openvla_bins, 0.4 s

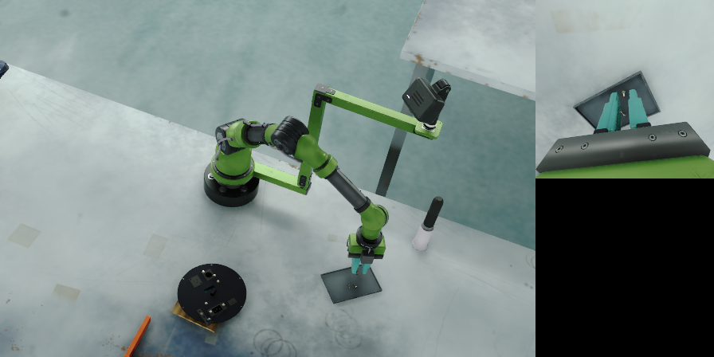R 256 248 1934, -9 68 73, 100 5 7, 18. Camera 2383, 9 -66 -75

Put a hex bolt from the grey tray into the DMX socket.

127 131 130 128 131 132 36
